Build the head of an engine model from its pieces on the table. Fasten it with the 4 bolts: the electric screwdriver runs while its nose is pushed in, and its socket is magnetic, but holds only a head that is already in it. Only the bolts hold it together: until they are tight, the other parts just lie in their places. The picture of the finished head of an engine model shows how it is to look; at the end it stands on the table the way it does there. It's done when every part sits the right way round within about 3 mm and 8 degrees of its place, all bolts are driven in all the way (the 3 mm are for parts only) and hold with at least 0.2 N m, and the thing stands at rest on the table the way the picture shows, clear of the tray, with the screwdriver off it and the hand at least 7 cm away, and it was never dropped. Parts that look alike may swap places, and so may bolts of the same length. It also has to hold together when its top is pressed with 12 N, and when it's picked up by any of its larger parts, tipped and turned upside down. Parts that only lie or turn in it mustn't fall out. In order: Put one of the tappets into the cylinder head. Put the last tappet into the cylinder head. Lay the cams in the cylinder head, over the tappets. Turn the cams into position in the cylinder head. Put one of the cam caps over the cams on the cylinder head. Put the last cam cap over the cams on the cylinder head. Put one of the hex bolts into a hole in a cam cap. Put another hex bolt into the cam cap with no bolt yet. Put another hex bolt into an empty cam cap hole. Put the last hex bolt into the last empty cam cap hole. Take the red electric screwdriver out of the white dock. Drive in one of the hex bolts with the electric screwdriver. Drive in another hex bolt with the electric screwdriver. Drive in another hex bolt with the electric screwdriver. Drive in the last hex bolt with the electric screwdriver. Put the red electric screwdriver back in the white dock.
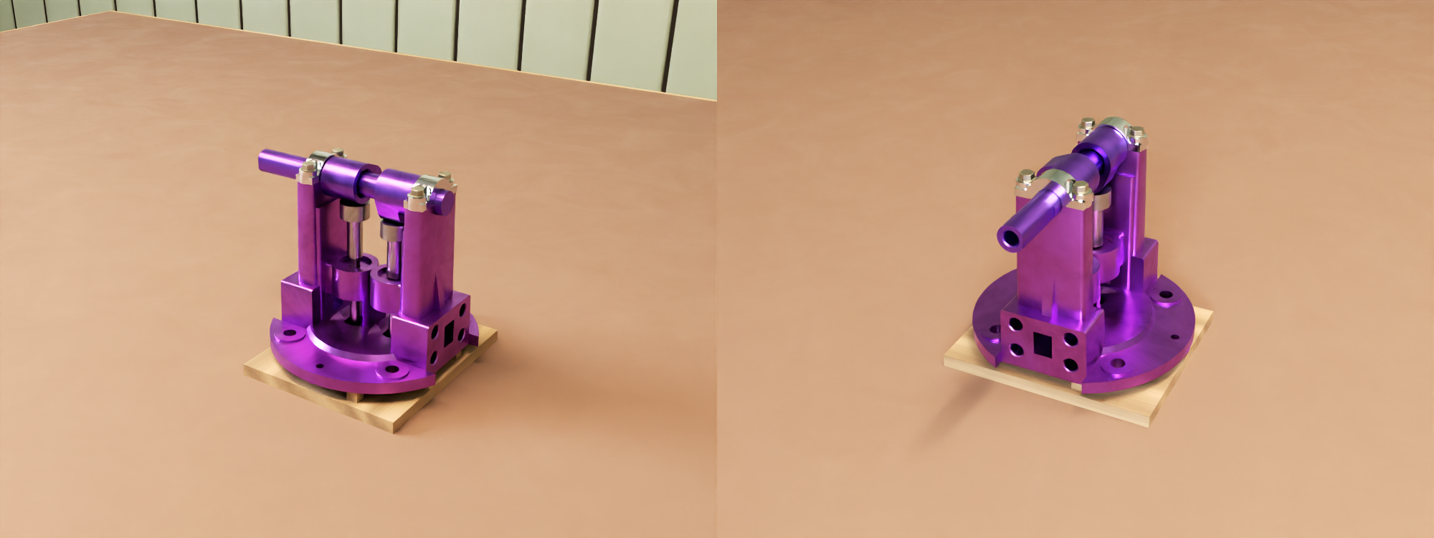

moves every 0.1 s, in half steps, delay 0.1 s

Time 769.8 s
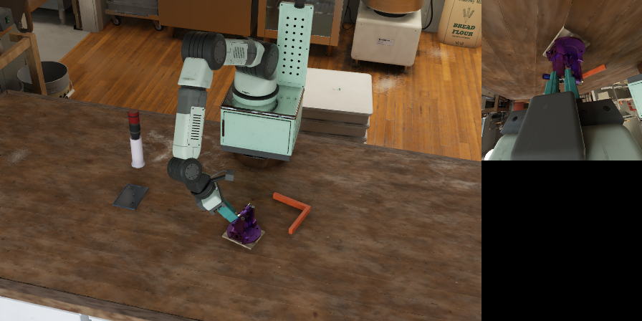C536 R504784567557581512477502597011e482673609

hold
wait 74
R498492502
R496480501
R487472506502496500500
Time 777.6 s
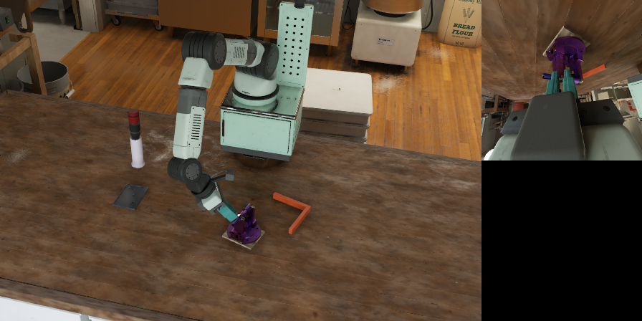C536 R504783567557581512477502597011e482671610

R476468517502488498500
R456480530502476498500
R427500547502464498500
R406516556504458497500
